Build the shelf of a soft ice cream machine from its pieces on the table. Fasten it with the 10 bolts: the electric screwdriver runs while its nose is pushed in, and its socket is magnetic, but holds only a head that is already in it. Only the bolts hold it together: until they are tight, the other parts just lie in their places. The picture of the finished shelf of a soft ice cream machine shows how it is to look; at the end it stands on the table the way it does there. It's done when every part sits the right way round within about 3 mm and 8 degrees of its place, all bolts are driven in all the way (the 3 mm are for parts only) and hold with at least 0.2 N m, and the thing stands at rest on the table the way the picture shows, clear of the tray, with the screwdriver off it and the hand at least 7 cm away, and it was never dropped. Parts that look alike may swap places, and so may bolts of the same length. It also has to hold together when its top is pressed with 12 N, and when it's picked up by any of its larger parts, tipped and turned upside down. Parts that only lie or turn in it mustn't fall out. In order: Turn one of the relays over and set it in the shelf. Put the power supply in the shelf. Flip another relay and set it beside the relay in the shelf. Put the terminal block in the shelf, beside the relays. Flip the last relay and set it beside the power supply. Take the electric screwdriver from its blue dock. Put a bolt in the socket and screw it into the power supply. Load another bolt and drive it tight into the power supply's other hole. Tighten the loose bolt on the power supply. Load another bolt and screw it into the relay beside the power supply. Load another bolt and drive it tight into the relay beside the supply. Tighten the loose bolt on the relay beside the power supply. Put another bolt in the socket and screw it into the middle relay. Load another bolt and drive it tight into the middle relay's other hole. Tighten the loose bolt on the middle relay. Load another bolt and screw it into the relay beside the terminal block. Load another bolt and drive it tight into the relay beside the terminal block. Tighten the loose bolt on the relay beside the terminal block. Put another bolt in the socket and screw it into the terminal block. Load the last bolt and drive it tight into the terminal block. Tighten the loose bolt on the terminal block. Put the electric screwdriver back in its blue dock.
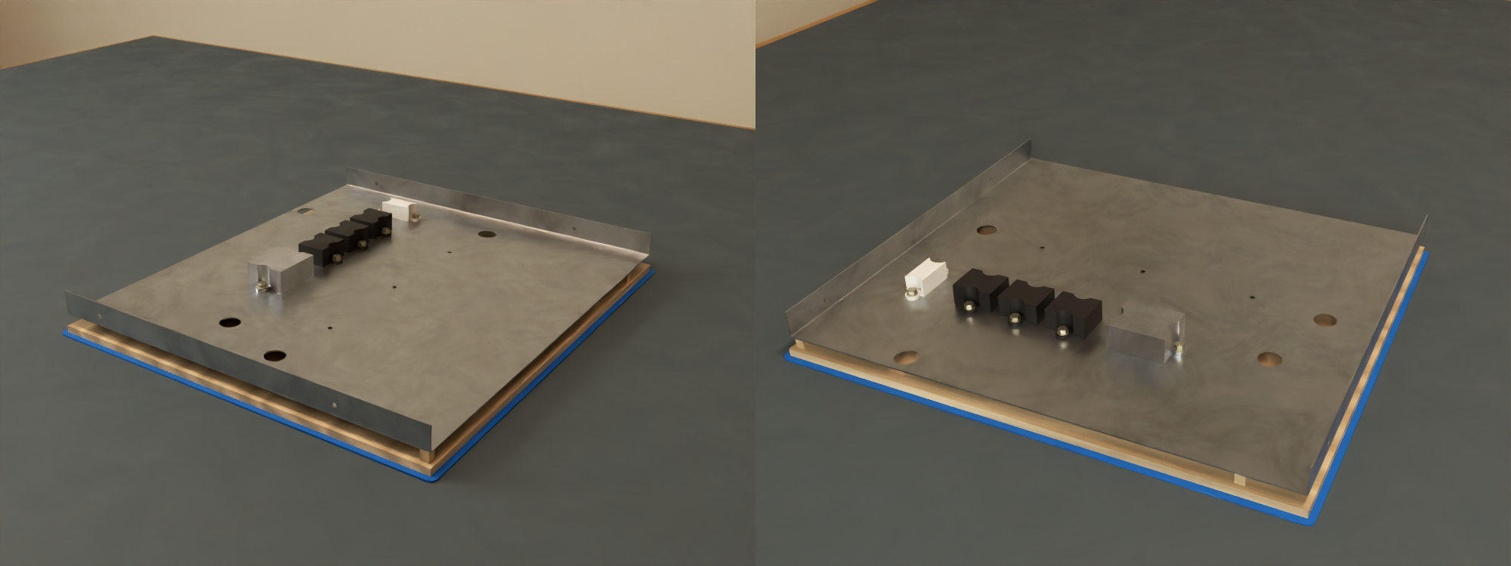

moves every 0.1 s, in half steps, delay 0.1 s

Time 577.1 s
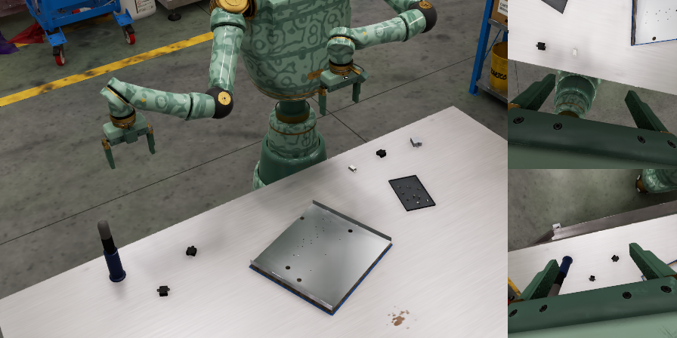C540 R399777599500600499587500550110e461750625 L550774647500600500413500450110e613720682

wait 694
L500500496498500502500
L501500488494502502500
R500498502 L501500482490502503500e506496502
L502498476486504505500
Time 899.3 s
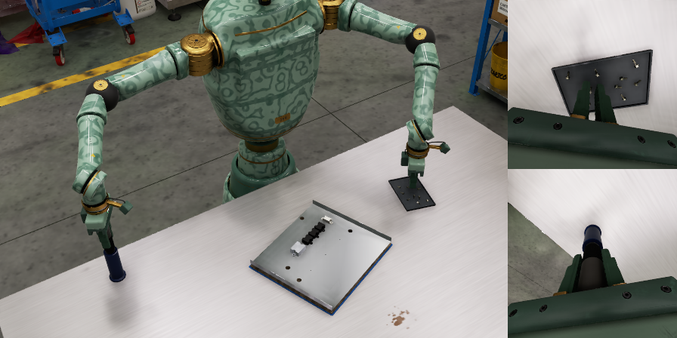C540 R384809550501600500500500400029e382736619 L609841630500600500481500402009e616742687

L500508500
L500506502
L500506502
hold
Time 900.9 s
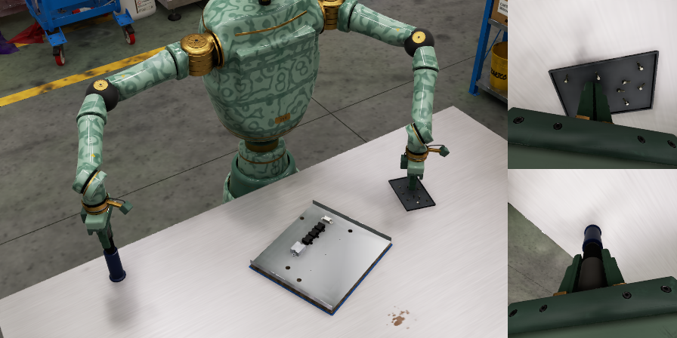C540 R384809550501600500500500400029e382736619 L609844630500600500481500402002e615744687

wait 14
R500492500 L500494500
R500478500 L500484500
R500456502 L500476500497492508500
R502432502 L500474498491476521500
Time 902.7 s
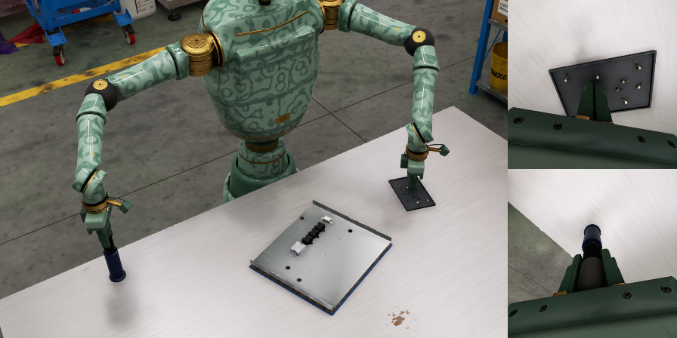C540 R384807549501600500500500400029e382735620 L609843629500600500481500402002e616743687

R504416500 L502478496486464535500
R502408500 L506486496483458543500
R502410502 L506492494485456547500
R506410502 L506494494489456549500
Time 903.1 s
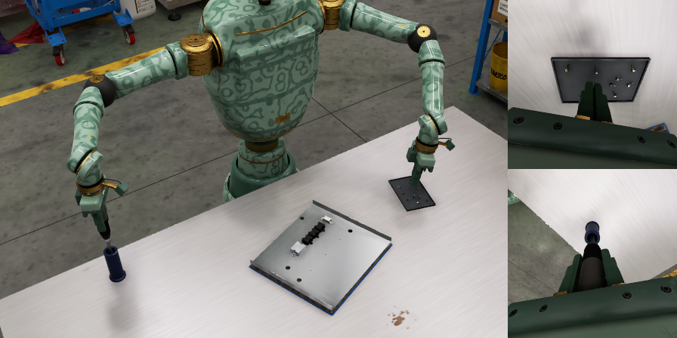C540 R384790549501600500500500400029e380733622 L610838628479597488507490401002e620746696

R525426510502500498500 L504492494493458552500
R561456522504500494500 L505488492494462554500
R586480530504500494500 L501484492497470546500
R596488530505500492500 L494480494498480528500
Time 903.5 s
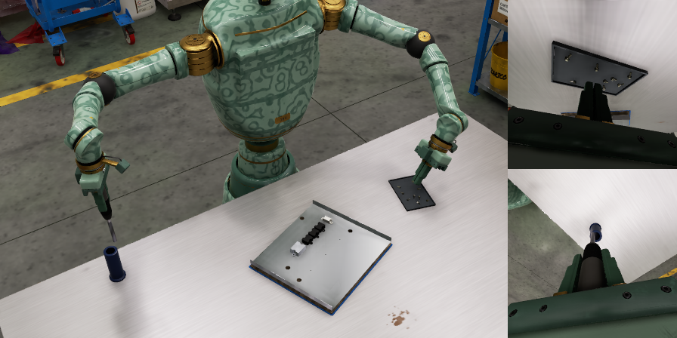C540 R390775552502600501500501400029e380732622 L611836627450582472541494409002e620755702

R598492531505500492500 L492484493499490512500
R600494533507500490500 L496492498
R600494533507498490500 L500498500500500502500
R600492533505498492500
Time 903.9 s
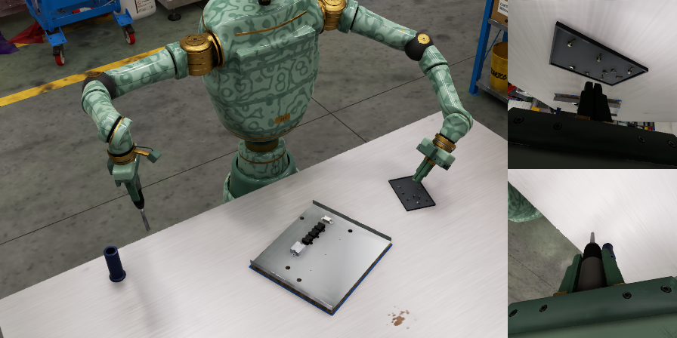C540 R411773558507600504500504400029e380732622 L610833625442574466550500413002e620757704

R600490535505500492500
R600490535505500490500
R600492535505500490500
R600492537507500492500
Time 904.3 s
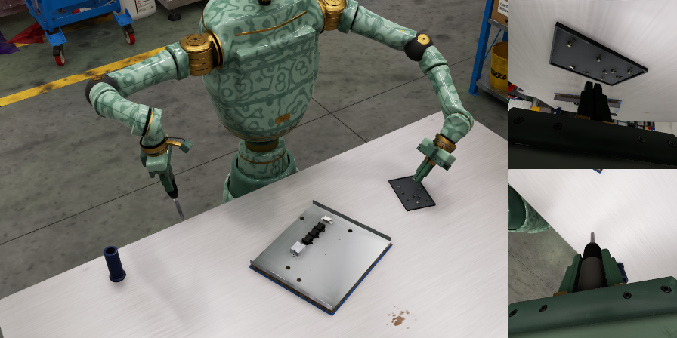C540 R433772565513599507501507400029e383732618 L610833625442574466550500413002e620757703

R598492537507500492500e528496470
R598492535505500490500 Le500496498
R598492533505500490500e536498464 L498498502
R600498531505500492500 Le504502502
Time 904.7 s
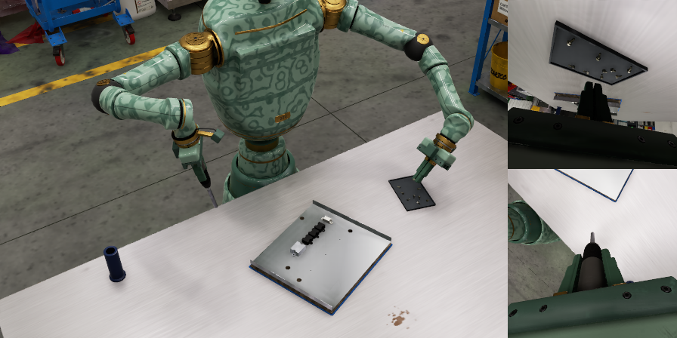C540 R454770572518598511501511401029e389732611 L610833625442574466550500413002e619756703

R604496529505500492500e549498459
R604502531505500490500
R602500529505500490500
R600506531505500490500
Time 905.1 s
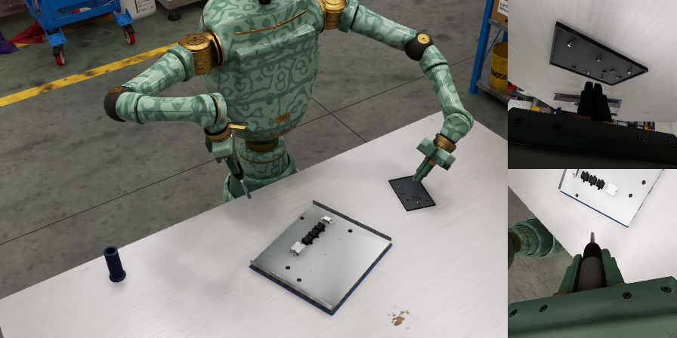C540 R476770578523596514502514401029e400732602 L610833625442574466550500413002e620756703

R598510531505500492500
R596514532505500492500
R598516533505500490500
R598520535505500490500
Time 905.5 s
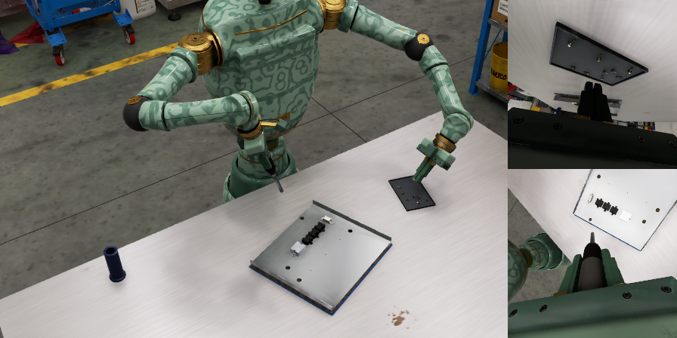C540 R498773584528594517503517401029e414736594 L610833625442574466550500413002e620756703

R598522533505500492500
R598524533505500492500
R596524532505500490500
R594524532505500490500
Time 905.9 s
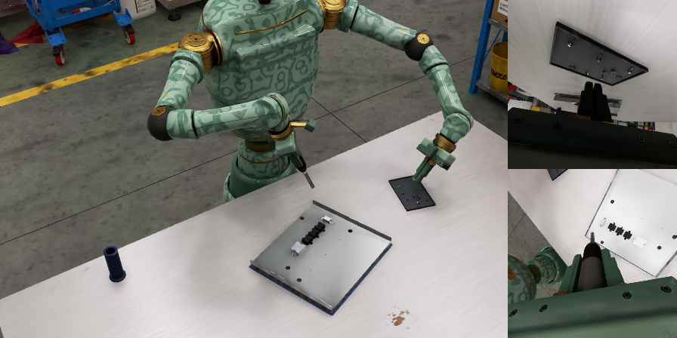C540 R519778591533592520504520402029e430741590 L610833625442574466550500413002e620756703

R594522532505500490500
R598522533505500492500
R600520533505502492500
R598520535505502490500
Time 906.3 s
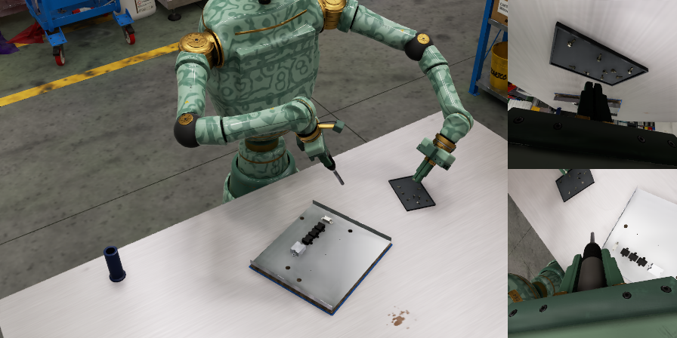C540 R540783597539589523505523403029e448747589 L610833625442574466550500413002e620756703

R596520534505500490500
R596522534505500492500
R596524534503500492500
R596528536503500490500
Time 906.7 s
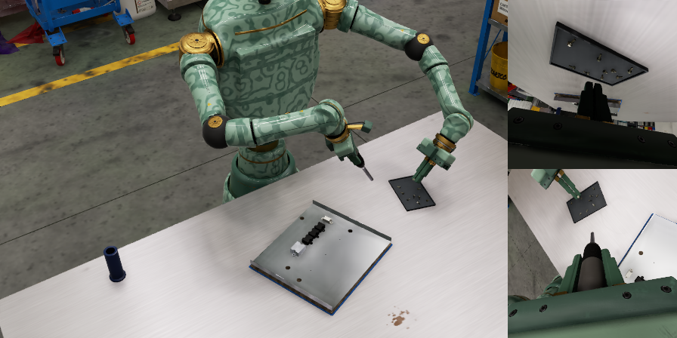C540 R561788604543586527506527404029e466751593 L610833625442574466550500413002e620756703

R592530536505500490500
R586530534505502492500
R570530531502502494500
R545528523
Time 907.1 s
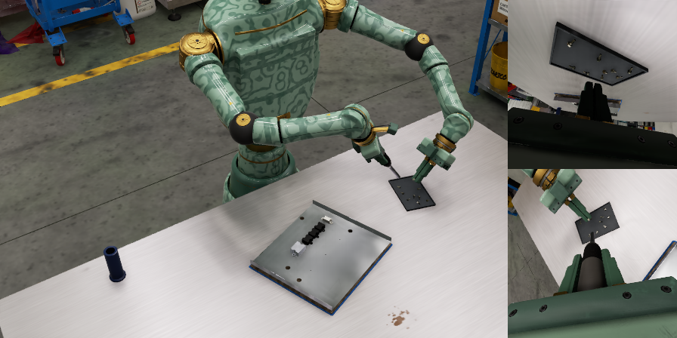C540 R581795611548583529508529405029e483755601 L610833625442574466550500413002e620756703

R521520511
R506510504
hold
hold
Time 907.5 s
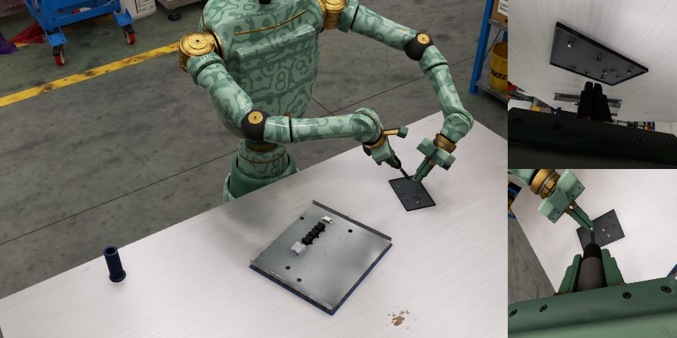C540 R588800613549582529508529405029e489757606 L610833625442574466550500413002e620756703

hold
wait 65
L490500499
L484500499
L484498499
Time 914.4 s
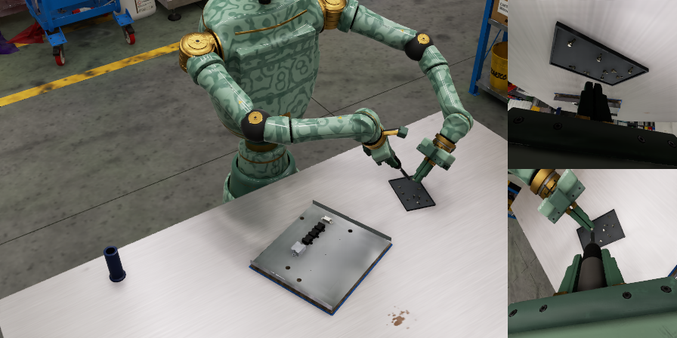C540 R588800614549582529508529405029e489757606 L609833625442574466550500413002e620756703

L488494499
L492492499
L496494500
L498496500
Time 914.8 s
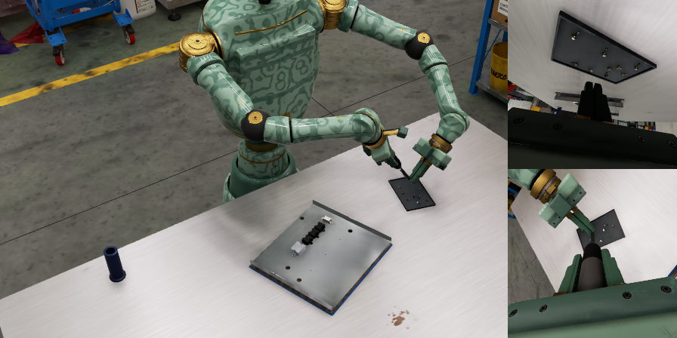C540 R588800614549582529508529405029e489757606 L606832625442574466550500413002e620756704

L498496500
hold
L498498500500500502500
R500498502
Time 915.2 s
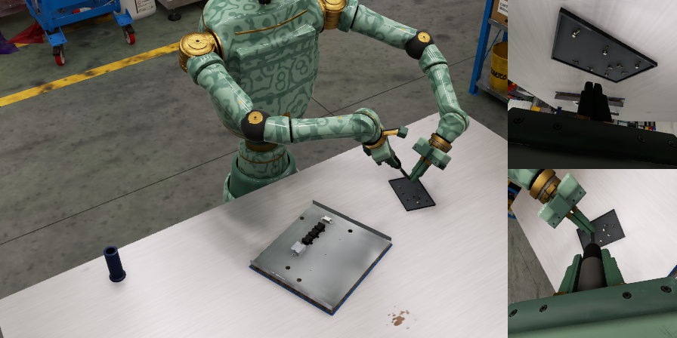C540 R588800614549582529508529405029e489757606 L606832625442574466550500413002e620756704

hold
hold
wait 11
L498496500
L496492500
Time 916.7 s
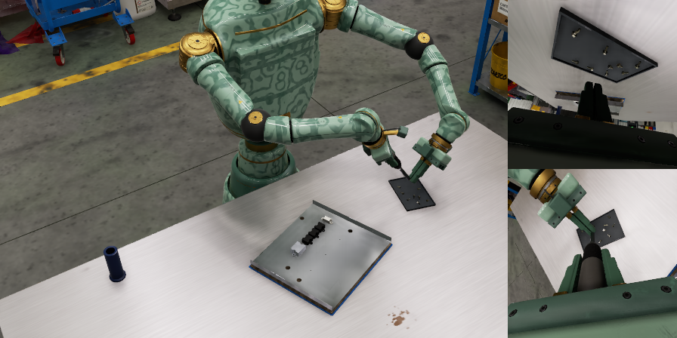C540 R588800614549582529507529405029e489757606 L606832625441573466550500413002e620756704

L494490498
L492490497
L494490498
R502502502500500498500 L494490498
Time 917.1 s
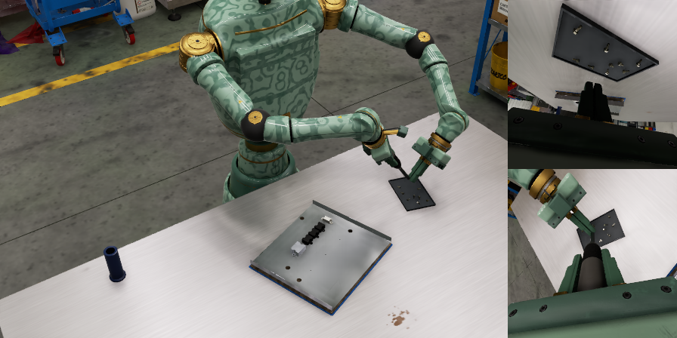C540 R587800613549582529508529405029e489757606 L605831625442574467550501413002e620755704

hold
hold
L498496498
L500498500
